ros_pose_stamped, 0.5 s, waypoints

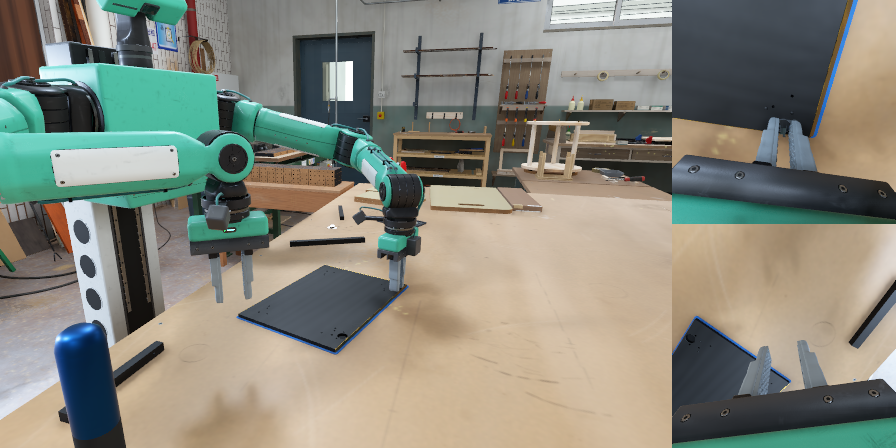R 519 -249 119, 0 0 -100, -71 -71 0, 32. L 672 104 20, 0 0 -100, 11 99 0, 13. Base. Camera 913 -687 391, -43 86 -28, 90 44 0
right_pose: {position: {x: 0.5190, y: -0.2492, z: 0.1188}, orientation: {x: 0.923, y: -0.384, z: 0.002, w: 0.000}}
right_gripper: {position: 0.0317}
left_pose: {position: {x: 0.6715, y: 0.1043, z: 0.0201}, orientation: {x: -0.056, y: -0.998, z: 0.000, w: 0.000}}
left_gripper: {position: 0.0128}
base: {forward: 0.0000, left: 0.0000, turn_left: 0.000}

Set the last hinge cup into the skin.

left_pose: {position: {x: 0.6695, y: 0.1049, z: 0.0439}, orientation: {x: -0.056, y: -0.998, z: -0.001, w: 0.001}}
left_gripper: {position: 0.0364}
